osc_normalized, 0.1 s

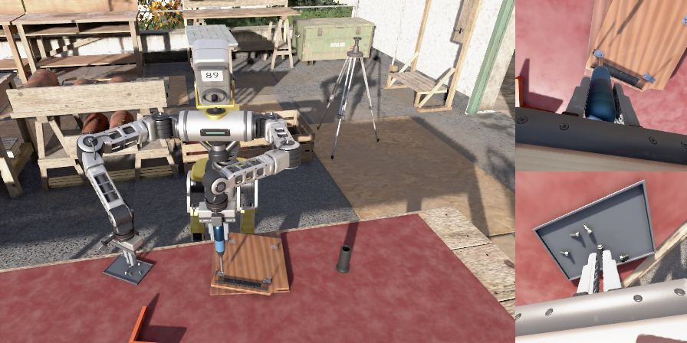R 466 -286 27, 0 0 -100, -49 -87 0, 7. L 524 45 202, -1 1 -100, -3 100 1, 32. Base. Camera 1407 168 1005, -85 0 -53, 0 100 0

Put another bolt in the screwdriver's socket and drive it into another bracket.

[0.000, 0.000, -0.022, 0.000, 0.000, 0.000, 0.84, -0.007, -0.005, -0.018, 0.000, 0.000, 0.000, 0.59, 0.000, 0.000, 0.000]
